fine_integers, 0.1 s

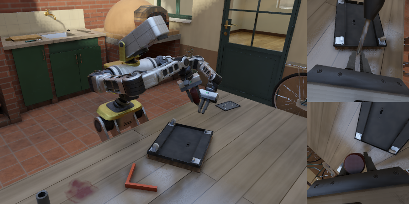R 405 132 228, 27 31 -91, -55 -73 -41, 35. L 386 222 114, 12 -68 -72, -98 -18 1, 14. Base. Camera 1088 -810 748, -66 62 -43, 68 73 1
40481,13223,22840,-25923,8777,-2235,3481,38557,22244,11393,19471,-16228,7795,1358,0,0,0

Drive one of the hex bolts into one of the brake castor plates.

40606,13148,23040,-25956,8662,-2211,2484,38295,23616,11400,19531,-16273,7714,1058,-5,0,-3
